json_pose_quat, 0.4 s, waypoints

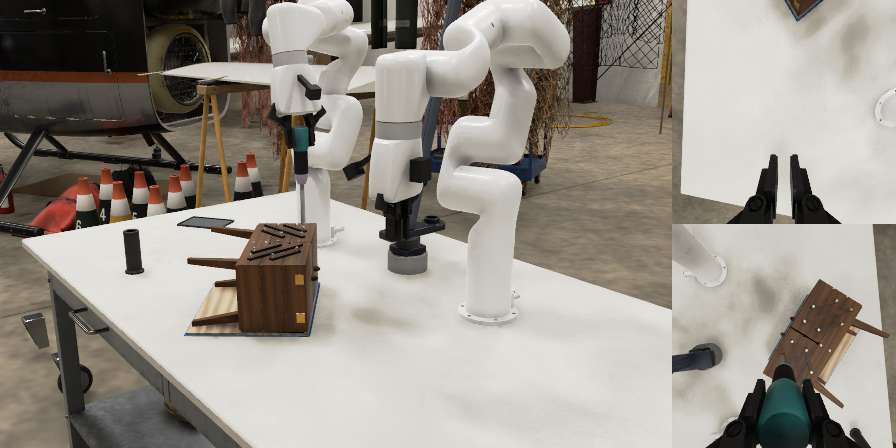R 305 -7 369, 3 23 -97, 99 -13 0, 37. L 393 425 281, 1 0 -100, -96 -27 -1, 12. Camera 1191 1366 635, -56 -78 -27, -81 58 -2
{"right": {"position": [0.305, -0.007, 0.369], "rotation": [0.077, -0.747, -0.655, -0.085], "gripper": 0.037}, "left": {"position": [0.393, 0.425, 0.281], "rotation": [0.003, -0.797, 0.604, -0.001], "gripper": 0.012}}

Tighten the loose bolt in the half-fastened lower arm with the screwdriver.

{"right": {"position": [0.304, -0.009, 0.362], "rotation": [0.076, -0.746, -0.656, -0.085], "gripper": 0.027}}
